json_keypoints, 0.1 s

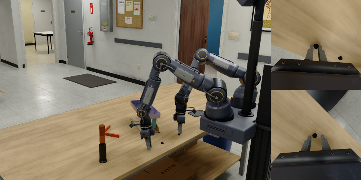R 336 142 34, -1 1 -100, -71 70 1, 30. L 334 435 22, -15 -9 -98, 47 -88 1, 15. Base. Camera -645 1482 793, 70 -66 -28, -69 -73 1
{"right": {"points": [336.2, 141.2, 153.6, 353.4, 124.3, 33.4, 317.6, 159.7, 33.8]}, "left": {"points": [352.1, 445.4, 140.3, 342.3, 419.3, 22.3, 325.7, 450.2, 22.1]}, "base": [0.0, 0.0, 0.000]}

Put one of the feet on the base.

{"right": {"points": [336.1, 141.1, 153.7, 353.3, 124.2, 33.5, 317.5, 159.6, 33.9]}, "left": {"points": [362.3, 438.1, 164.7, 351.8, 413.3, 46.6, 336.7, 442.0, 46.4]}}
